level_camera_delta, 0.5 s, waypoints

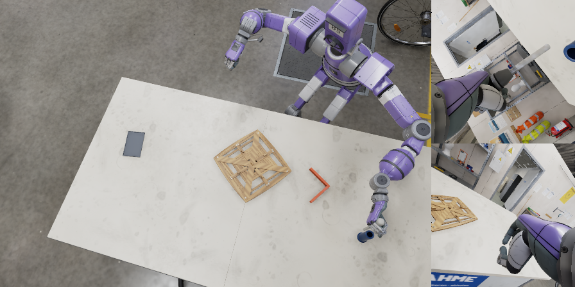R 37 1438 1047, -15 97 -21, -57 -26 -78, 0, tips 17 37 107, 18 58 108, 6 43 74, -10 41 66. L 645 1426 203, 48 4 -88, 88 -4 48, 0, tips 35 -64 102, 20 -38 67, 5 -38 66, -10 -35 60. Base. Camera 1689, -3 92 40, 100 3 0

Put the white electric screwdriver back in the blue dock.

R500500500t500500500i500499500m500500500r500500499 L538502481501490500500t499500500i501492490m500492494r499493493
